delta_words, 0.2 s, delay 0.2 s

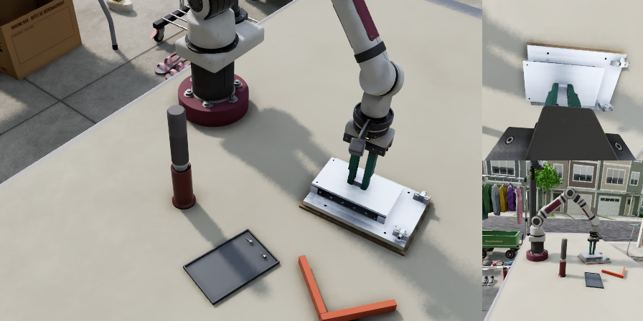R 239 764 749, 0 100 0, 84 0 -55, 17. Camera 821, 1 69 72, 100 -1 0

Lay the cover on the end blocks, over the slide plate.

R down 3 close 17
